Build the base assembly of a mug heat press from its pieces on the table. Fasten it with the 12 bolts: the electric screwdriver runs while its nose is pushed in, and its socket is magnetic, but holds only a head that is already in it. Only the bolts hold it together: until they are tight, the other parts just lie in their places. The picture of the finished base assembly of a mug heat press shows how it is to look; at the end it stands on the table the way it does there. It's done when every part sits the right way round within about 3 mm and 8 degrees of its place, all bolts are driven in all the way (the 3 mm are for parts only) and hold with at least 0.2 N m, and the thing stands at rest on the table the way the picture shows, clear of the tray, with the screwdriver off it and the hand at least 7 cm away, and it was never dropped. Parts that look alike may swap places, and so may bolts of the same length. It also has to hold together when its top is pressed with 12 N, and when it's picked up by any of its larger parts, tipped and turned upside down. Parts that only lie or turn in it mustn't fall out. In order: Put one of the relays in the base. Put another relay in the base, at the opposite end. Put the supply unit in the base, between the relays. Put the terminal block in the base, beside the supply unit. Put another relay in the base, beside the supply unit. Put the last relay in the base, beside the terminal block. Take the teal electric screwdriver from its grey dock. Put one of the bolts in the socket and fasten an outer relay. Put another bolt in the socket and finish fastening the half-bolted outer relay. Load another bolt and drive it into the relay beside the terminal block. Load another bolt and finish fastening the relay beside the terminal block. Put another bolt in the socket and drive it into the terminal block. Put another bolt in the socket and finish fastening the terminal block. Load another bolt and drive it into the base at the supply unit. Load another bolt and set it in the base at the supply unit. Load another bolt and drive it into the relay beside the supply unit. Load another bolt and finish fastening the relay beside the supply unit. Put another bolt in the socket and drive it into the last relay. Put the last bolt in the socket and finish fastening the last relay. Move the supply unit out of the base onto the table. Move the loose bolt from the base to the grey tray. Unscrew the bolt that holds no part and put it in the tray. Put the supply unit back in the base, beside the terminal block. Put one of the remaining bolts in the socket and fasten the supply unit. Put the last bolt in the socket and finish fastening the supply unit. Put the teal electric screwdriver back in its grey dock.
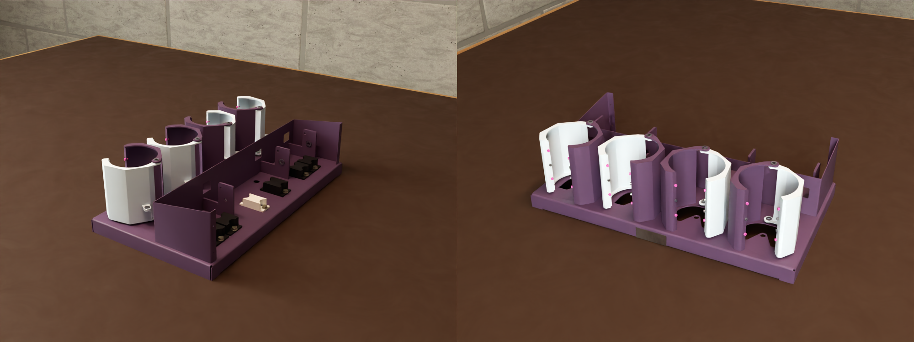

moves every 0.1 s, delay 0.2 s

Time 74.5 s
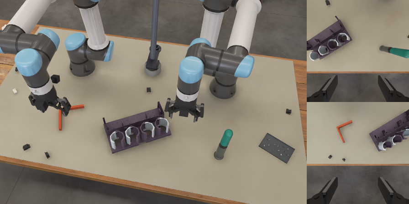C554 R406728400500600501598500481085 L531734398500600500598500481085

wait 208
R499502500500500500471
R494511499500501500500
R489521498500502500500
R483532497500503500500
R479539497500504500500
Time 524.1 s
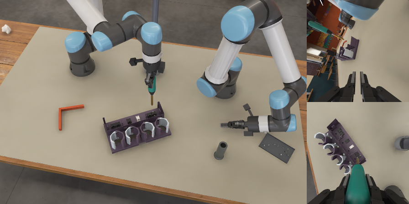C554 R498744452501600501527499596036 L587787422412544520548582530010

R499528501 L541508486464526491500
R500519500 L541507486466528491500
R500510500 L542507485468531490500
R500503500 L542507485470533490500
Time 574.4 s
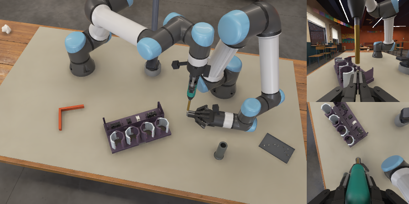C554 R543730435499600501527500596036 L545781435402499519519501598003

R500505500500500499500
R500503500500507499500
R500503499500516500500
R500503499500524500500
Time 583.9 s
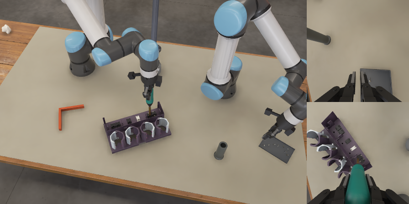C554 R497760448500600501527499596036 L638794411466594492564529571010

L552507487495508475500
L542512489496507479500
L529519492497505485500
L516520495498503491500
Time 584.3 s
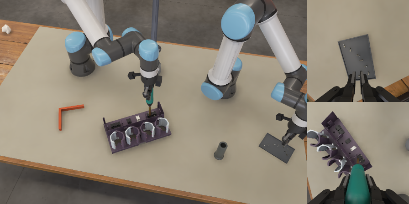C554 R497760448500600501527499596036 L661797405498599486579510560010

L506517498499501495500
L501510499
hold
hold
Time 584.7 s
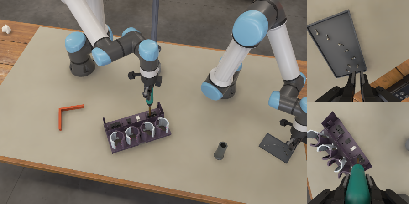C554 R497760448500600501527499596036 L669805402511598483583500556010

hold
hold
hold
hold
hold
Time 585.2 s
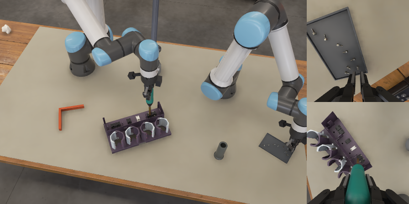C554 R497760448500600501527499596036 L669806402512598483583500556010

hold
hold
hold
hold
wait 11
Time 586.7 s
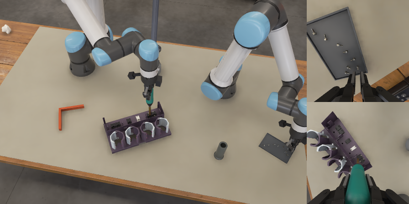C554 R497760448500600501527499596036 L669806402512598483583500556010

hold
hold
hold
hold
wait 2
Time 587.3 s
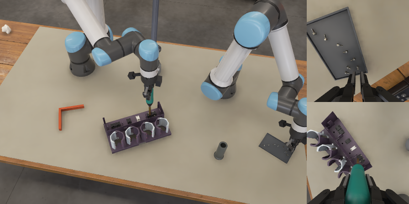C554 R497760448500600501527499596036 L669806402512598483583500556010

hold
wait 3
R500501500 L500502500500499500500
R500504500 L500505500500497500500
R500505500 L500507500500497500500
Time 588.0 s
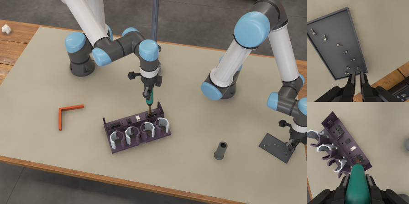C554 R497760448500600501527499596036 L669806402512598483583500556010

R500504499 L500506500
R500502499 L500504500
R499501500 L500502500
R499500501 L500502500
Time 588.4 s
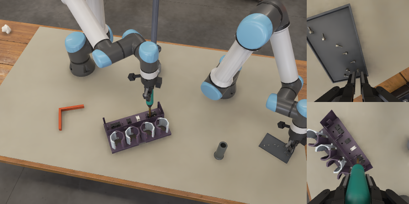C554 R497763448500600501527499596036 L669809402513598483581500559010

R500499502
R502499501 L500501500
L500501500
R501499498
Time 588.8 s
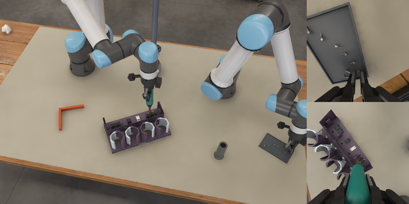C554 R497763448501600500527499596036 L669809402513598483581500559010

R499500498 L500501500
R498500500
R498500502
R500500502
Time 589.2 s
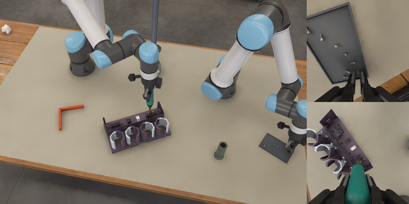C554 R497763448501600501527499596036 L669809402513598483581500559010

R502499501
R502499500501500501500
R501499498
R499499498
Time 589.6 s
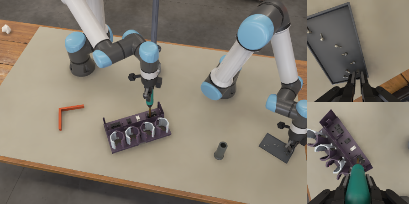C554 R497763448500600500527500596036 L669809402513598483581500559010

R498499499
R498499501
R500499502
R501500502
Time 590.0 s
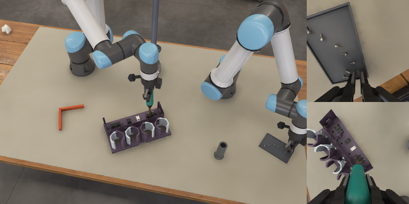C554 R497763448500600501527499596036 L669809402513598483581500559010

R501501500
hold
hold
hold
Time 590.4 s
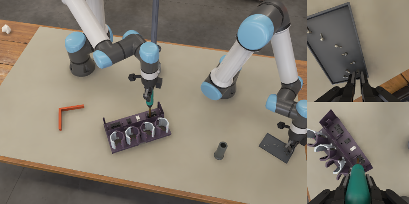C554 R497764448500600501527499596036 L669809402513598483581500559010

hold
hold
hold
hold
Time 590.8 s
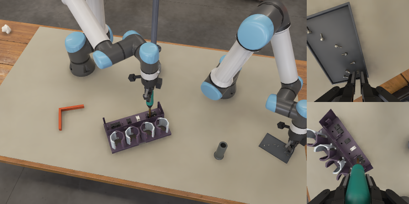C554 R497764448500600501527499596036 L669809402513598483581500559010

hold
hold
hold
hold
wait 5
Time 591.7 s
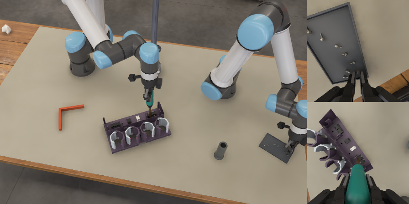C554 R497764448500600501527499596036 L669809402513598483581500559010

L500500500
L500499500
L500498500
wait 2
L500501500
hold
L500501500
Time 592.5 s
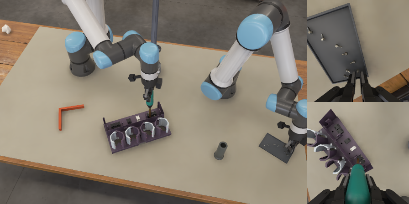C554 R497764448500600501527499596036 L669809403513598483581500559010

hold
hold
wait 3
L500500500500500500490
R499500500
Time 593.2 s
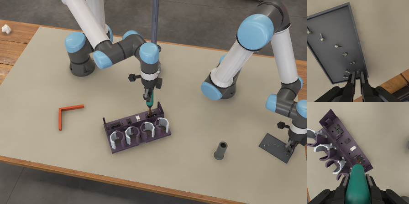C554 R497764448500600501527499596036 L669809402513598483581500559010

R499501500
R500501500
R500502500
R500504500
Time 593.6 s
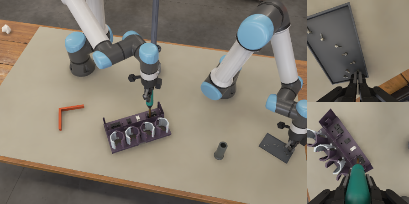C554 R497764448500600501527499596036 L669809402513598483581500559002

hold
R500504500
hold
R500503501
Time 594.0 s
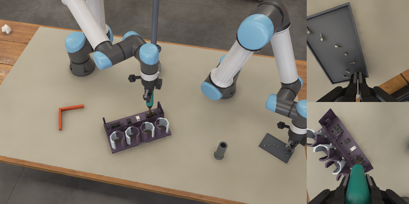C554 R497765448500600501527499596036 L669809402513598483581500559002

R500503502
hold
R499503501 L500500500500500500506
R499503500 L500501500
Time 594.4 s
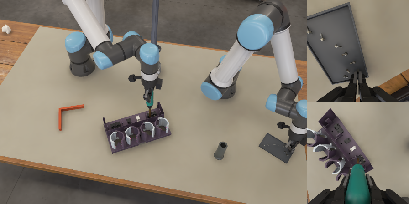C554 R497765448500600500527500596036 L669809402513598483581500559002

R499504499
L500502500
R500503500
R501503501
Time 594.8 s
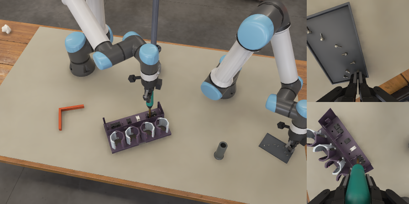C554 R497765448500600501527499596036 L669809402513598483581500559002

hold
R499504501 L500502500
hold
hold
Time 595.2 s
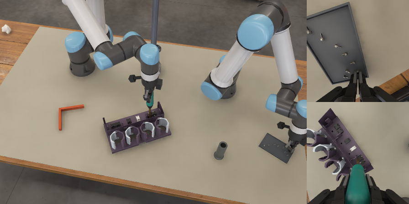C554 R497765448500600501527499596036 L669809402513598483581500559002

hold
hold
hold
hold
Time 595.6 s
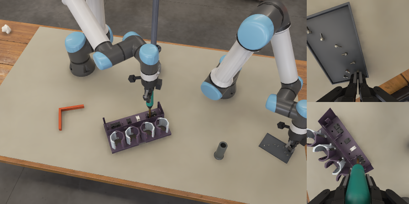C554 R497765448500600501527499596036 L669809402513598483581500559002

R500504501
hold
hold
hold
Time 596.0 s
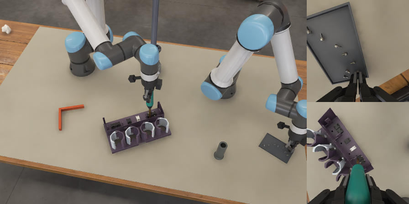C554 R497766448500600501527499596036 L669809402513598483581500559002

R499504500
hold
hold
hold
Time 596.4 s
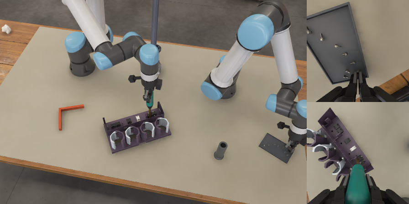C554 R497766448500600501527499596036 L669809402513598483581500559002

R500504501
hold
hold
hold
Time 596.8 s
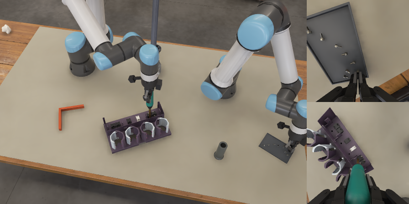C554 R497766448500600501527499596036 L669809402513598483581500559002

hold
hold
hold
hold
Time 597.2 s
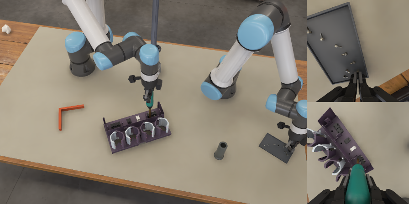C554 R497766448500600501527499596036 L669809402513598483581500559002

hold
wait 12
R499502500 L500500500500500500490
R499497500 L500490500
R500490501 L497478501500499501500
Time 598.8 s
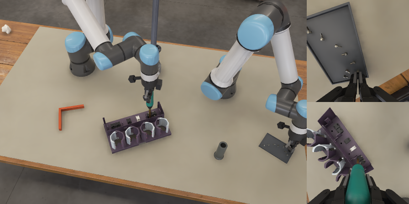C554 R497766448500600501527499596036 L669809402513598483581500559002

R500479501 L487471503501498506500
R500466500 L474473507502496512500
R501455499 L460481510503494518500
R506452498 L450490512505493522500
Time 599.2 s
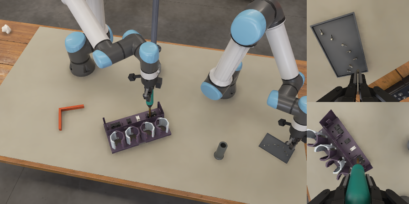C554 R497761448500600501527499596036 L667802403510598484580502560002

R520455495 L445493514506492524500
R533465491 L445492515507492525500
R543473488 L446492515508492525500
R548477487 L446492514509492525500
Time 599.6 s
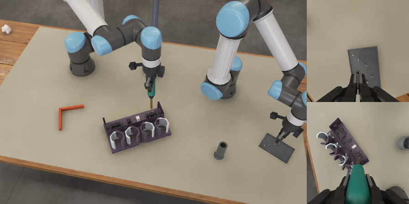C554 R501742447500600501527499596036 L647796408483598489570520569002

R548479487 L446492514510493524500
R547480486 L445492514510493524500
R546480486 L445492514511494524500
R544483487 L444491514512494524500
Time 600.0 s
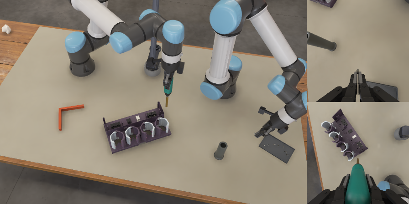C554 R520732442499600501527499596036 L623793415452588497552532579002

R537494490 L445491515513495524500
R527506493 L445491515514496524500
R514511496 L447491515514496523500
R504510499 L446491515514497522500
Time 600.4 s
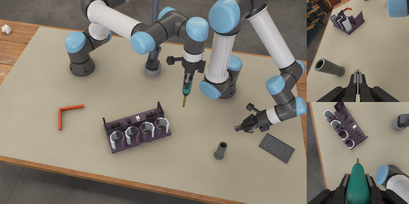C554 R539725436499600501527499596036 L599789421426567505534531589002

R500506501 L446491514515498522500
L447491514516499522500
L449491514515499521500
L453492513514500520500
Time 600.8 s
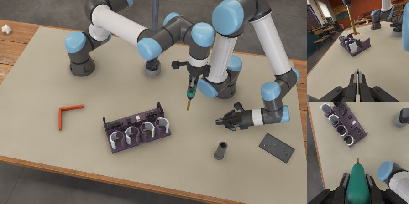C554 R543730435500600501527499596036 L576785427409539513522520596002

L461493510512500516500
L470495508510500512500
L479497505506500508500
L485499503
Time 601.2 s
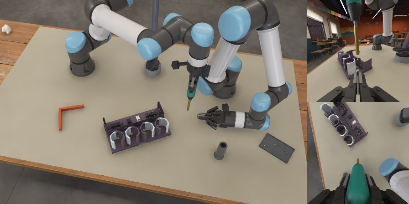C554 R542730435500600501527499596036 L556782433402509518519505598002

L489500502501500502500
L490500502
L491500502
L492500501
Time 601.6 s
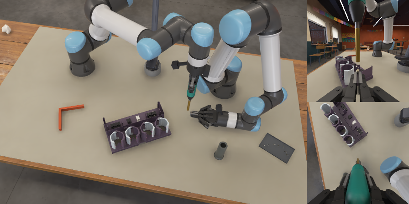C554 R542730435500600501527499596036 L548781435402501519519501598002

L495500501
hold
hold
hold
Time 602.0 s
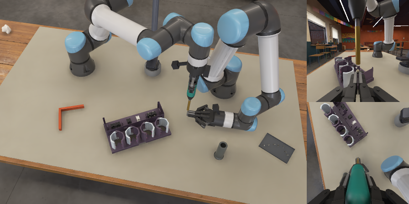C554 R542730435500600501527499596036 L545781435402500519519500598002

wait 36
R500502500
R500505500
R500506500
R501504500
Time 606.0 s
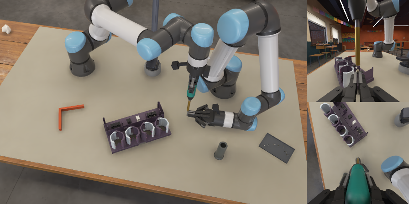C554 R542731435500600501527499596036 L545781435402500519519500598002

R501502500
R500501500
R500501500 L500499500
hold
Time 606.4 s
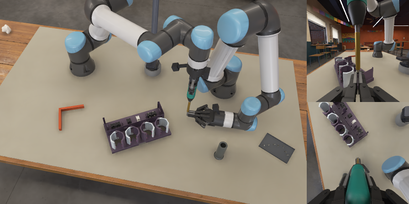C554 R543733435500600501527499596036 L545781435402500519519500598002

R501501500
R502501499
R502501499500500500500
R502500500
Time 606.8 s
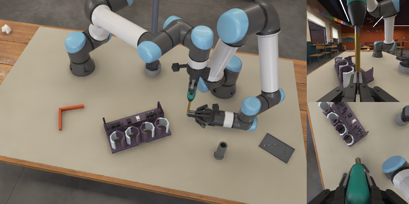C554 R543733435500600501527499596036 L545781435402500519519501598002

hold
R500500500
hold
hold
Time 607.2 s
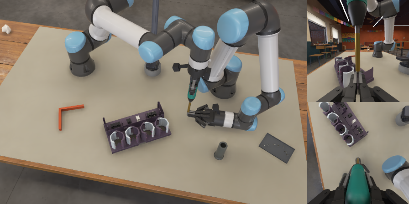C554 R543733435499600501527499596036 L545781435402500519519501598002

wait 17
R500498500
R500497500 L500500500500500500508
R500497500 L500500500500500501500
R501497500
hold
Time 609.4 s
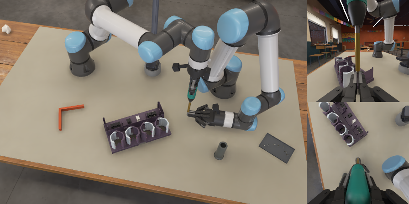C554 R543733435500600501527499596036 L545781435402500519519500598002

R502499500
R501501500
R501502500
R500502500
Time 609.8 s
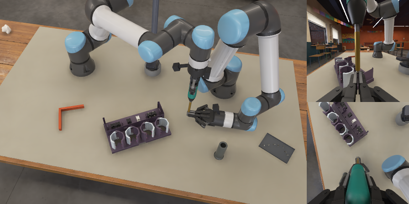C554 R544733435500600501527499596036 L545781435402499519519501598003

hold
R498500500
R497499500
R497500500500508500500
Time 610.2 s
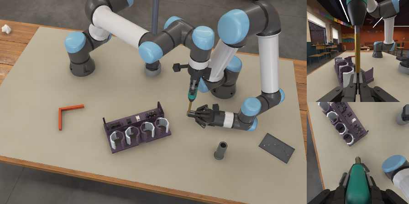C554 R544733435500600501527499596036 L545781435402500519519501598003

R498502500500518500500
R499502500500529500500 L500500500
R500502500500538501500
R500501500500543500500
